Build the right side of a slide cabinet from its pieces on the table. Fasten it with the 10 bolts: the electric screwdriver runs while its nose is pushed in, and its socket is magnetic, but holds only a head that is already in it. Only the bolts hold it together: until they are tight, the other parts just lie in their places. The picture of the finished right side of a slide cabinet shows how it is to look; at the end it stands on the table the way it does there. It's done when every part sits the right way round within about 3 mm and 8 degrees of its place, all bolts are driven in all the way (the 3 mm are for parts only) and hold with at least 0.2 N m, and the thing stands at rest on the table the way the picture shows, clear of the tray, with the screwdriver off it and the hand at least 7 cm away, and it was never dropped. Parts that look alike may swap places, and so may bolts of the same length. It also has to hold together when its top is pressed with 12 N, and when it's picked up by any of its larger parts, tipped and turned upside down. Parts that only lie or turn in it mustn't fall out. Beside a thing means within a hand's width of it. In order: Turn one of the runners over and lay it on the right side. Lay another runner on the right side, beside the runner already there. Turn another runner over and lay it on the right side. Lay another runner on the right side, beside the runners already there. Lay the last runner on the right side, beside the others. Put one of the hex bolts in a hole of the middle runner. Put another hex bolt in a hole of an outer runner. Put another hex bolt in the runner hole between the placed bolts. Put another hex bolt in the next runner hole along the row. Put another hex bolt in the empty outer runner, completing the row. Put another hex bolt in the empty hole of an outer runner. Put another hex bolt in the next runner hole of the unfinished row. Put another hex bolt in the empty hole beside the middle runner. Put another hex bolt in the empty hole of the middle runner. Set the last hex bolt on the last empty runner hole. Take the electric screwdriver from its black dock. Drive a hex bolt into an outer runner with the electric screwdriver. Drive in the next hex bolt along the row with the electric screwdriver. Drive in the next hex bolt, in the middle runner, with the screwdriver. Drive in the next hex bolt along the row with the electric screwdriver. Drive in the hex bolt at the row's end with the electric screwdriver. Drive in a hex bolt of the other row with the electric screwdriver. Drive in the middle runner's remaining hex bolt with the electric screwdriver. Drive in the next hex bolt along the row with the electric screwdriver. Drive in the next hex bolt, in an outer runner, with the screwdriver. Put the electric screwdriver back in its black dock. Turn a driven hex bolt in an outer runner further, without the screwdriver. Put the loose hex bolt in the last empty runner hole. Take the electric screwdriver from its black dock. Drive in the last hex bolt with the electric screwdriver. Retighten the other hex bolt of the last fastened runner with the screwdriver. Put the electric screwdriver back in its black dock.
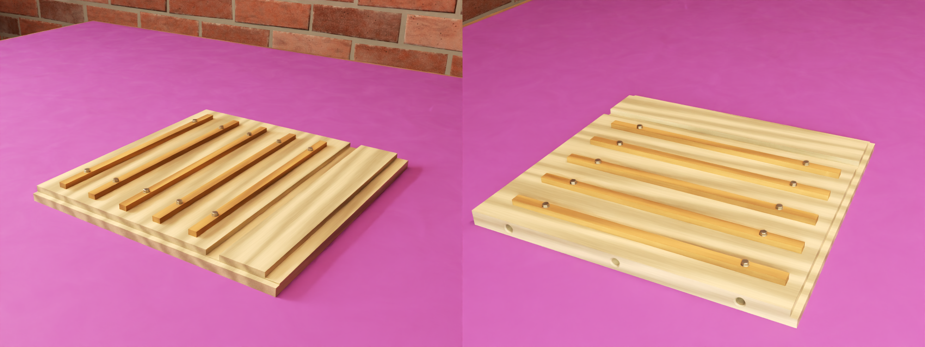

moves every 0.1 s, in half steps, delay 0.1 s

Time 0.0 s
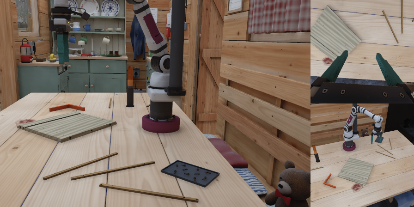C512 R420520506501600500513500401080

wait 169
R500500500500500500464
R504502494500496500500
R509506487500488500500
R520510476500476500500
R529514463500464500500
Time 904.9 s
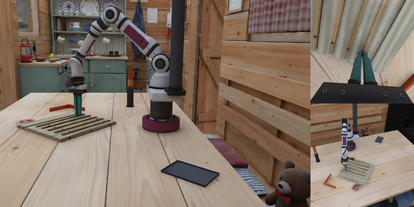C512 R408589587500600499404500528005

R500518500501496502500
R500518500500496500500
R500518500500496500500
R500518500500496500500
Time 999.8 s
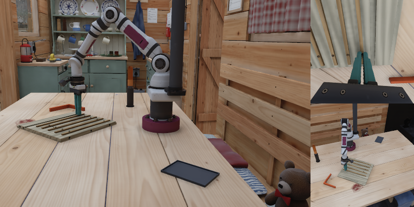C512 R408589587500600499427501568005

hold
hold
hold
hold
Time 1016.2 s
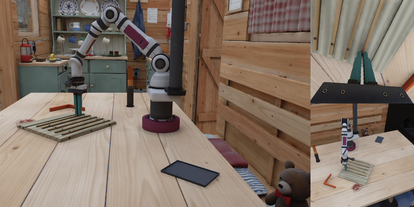C512 R408589587500600499405500533005

hold
hold
hold
R500514500
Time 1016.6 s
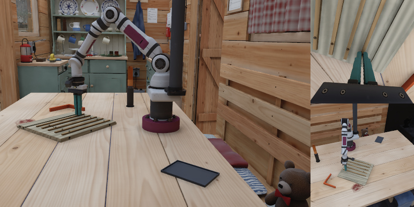C512 R408589587500600500405500531005

R500514500498498501500
hold
R499514498500498500500
hold
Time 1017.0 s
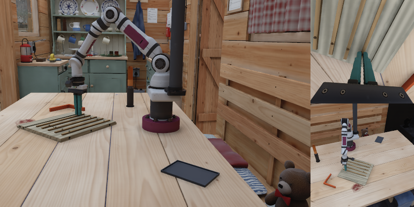C512 R408589587499600499405500531005

R499514498500498500500
hold
hold
R500514500500498500500
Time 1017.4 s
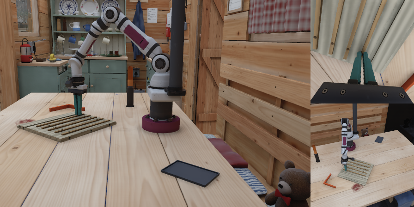C512 R408589587500600499405500530005

hold
hold
hold
hold
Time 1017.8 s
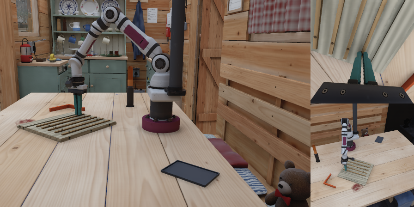C512 R408589587500600499405500530005

hold
hold
hold
hold
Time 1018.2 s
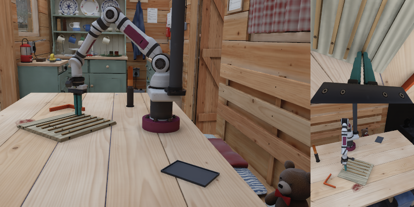C512 R408589587500600499404500530005

hold
hold
hold
R500514500500498500500
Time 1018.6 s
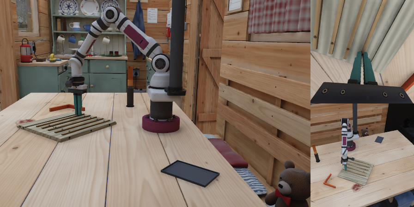C512 R408589587500600499404500530005

hold
hold
R500516500
R500516500500498500500
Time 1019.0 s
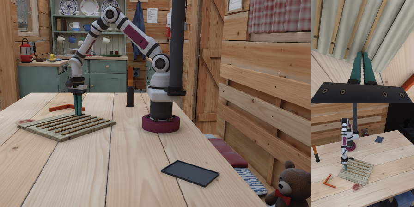C512 R408589587500600499404500529005

hold
hold
R500514500500498500500
hold
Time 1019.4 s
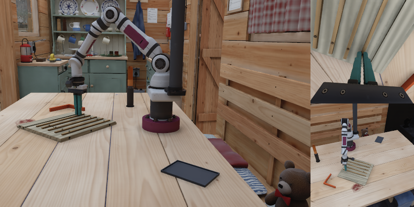C512 R408589587500600499404500529005

hold
R500514500500498500500
hold
hold
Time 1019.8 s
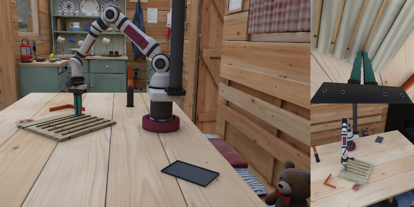C512 R408589587500600499404500528005

R500514500500498500500
hold
hold
R500514500500498500500
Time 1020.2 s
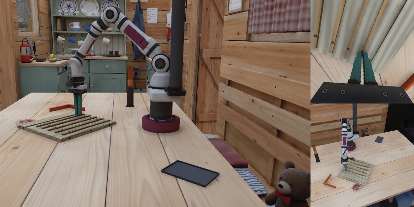C512 R408589587500600499404500527005

hold
hold
R500514500500498500500
hold
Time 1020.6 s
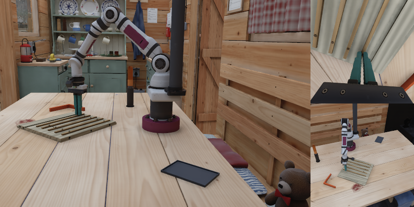C512 R408589587500600499404500527005

hold
R500514500500498500500
hold
R500514500500498500500
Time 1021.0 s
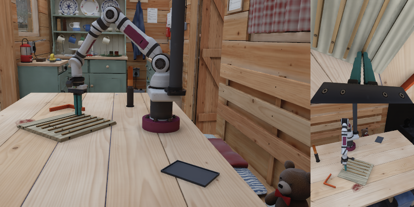C512 R408589587500600499403500526005

hold
R500516500500498500500
hold
R500516500500498500500
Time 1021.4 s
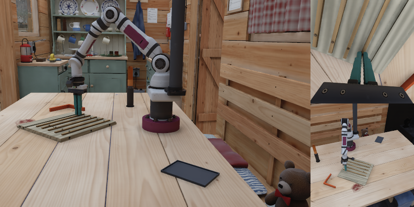C512 R408589587500600499403500526005

hold
R500516500500498500500
hold
R500516500500498500500
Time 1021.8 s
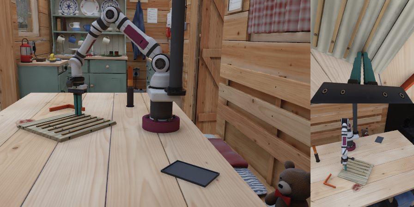C512 R408589587500600499403500525005

hold
R500516500500498500500
hold
R500516500500498500500
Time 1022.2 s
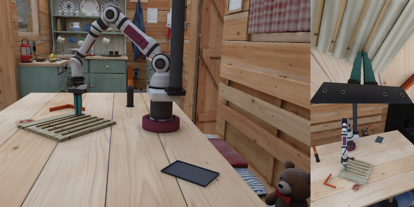C512 R408589587500600499403500524005

hold
R500516500500498500500
hold
R500516500500496500500
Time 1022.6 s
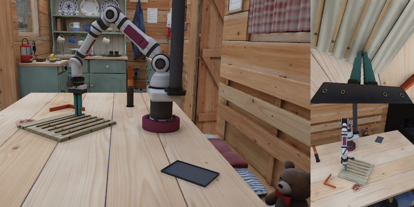C512 R408589587500600499403500524005

hold
hold
hold
hold
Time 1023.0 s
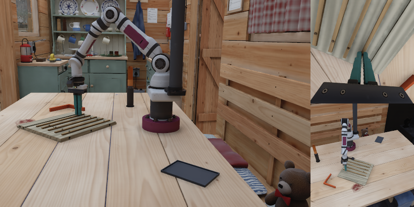C512 R408589587500600499403500523005

hold
R500516500500498500500
hold
hold
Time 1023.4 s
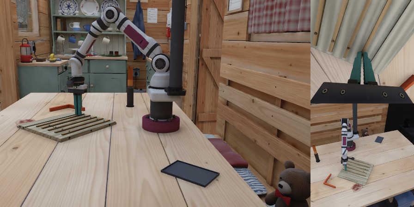C512 R408589587500600499403500522005

hold
R500516500500498500500
hold
hold
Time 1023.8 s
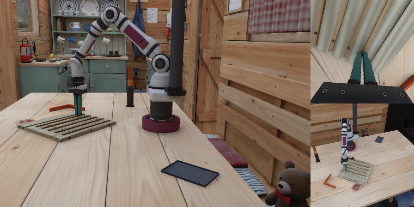C512 R408589587500600499402500522005

hold
hold
hold
hold
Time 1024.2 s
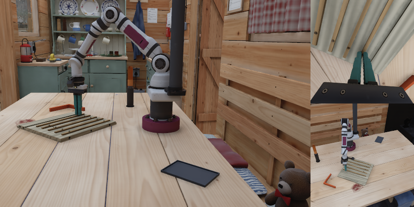C512 R408589587500600499402500522005

hold
hold
hold
hold
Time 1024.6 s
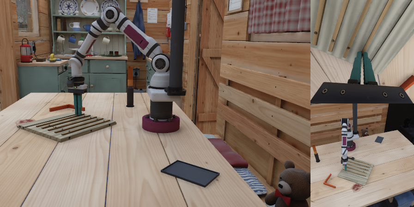C512 R408589587500600499402500521005

hold
hold
hold
hold
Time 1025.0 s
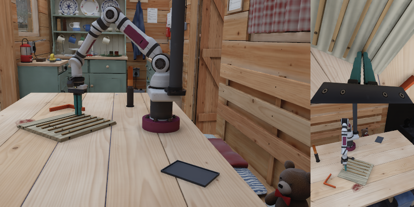C512 R408589587500600499402500521005

hold
hold
hold
hold
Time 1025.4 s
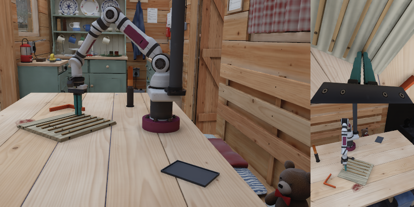C512 R408589587500600499402500521005

hold
hold
hold
hold
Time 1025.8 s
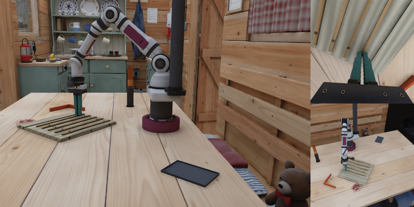C512 R408589587500600499402500521005

hold
hold
hold
hold
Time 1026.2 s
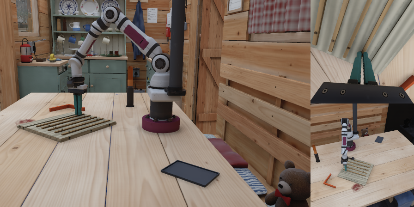C512 R408589587500600499402500521005

hold
hold
hold
hold
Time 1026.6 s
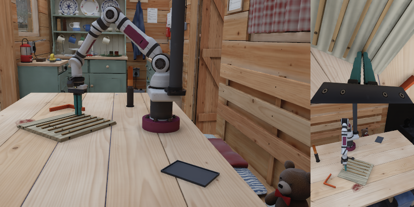C512 R408589587500600499402500521005

hold
hold
R500516500500502500500
R500516500500508500500
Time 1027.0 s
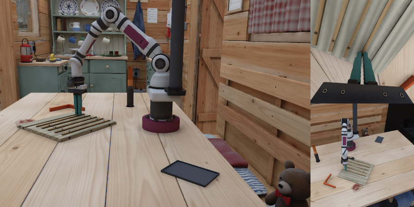C512 R408589587500600499402500521005

R500516500500514500500
R500516500500516500500
R500516500500514500500
hold
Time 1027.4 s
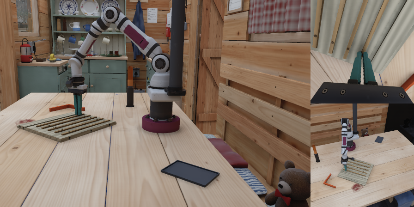C512 R408589587500600499404500529005

hold
hold
R499514498
hold
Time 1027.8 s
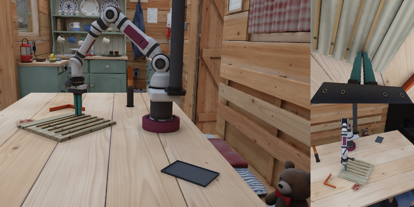C512 R408589587500600499405500532005

hold
R499516498
R499516498498498501500
hold
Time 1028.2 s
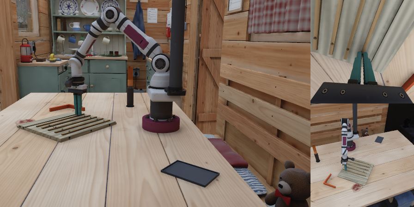C512 R408589587500600499405500532005

R500516500
R500516500500498500500
hold
hold
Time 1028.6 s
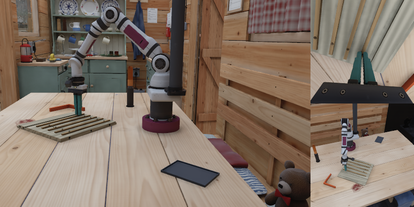C512 R408589587500600499405500531005

R500516500500498500500
hold
hold
R500514500500496500500
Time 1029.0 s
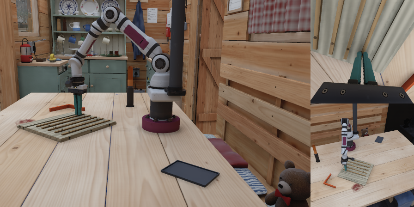C512 R408589587500600499405500531005

hold
R500516500
hold
hold
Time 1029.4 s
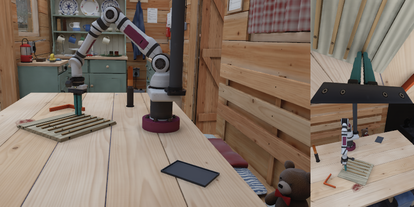C512 R408589587500600499404500530005

R500516500500498500500
hold
hold
R500514500500496500500
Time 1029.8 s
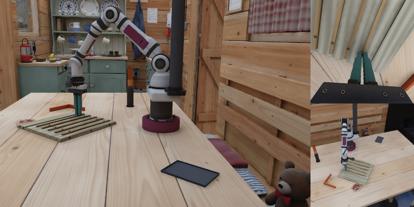C512 R408589587500600499404500529005

hold
hold
hold
hold
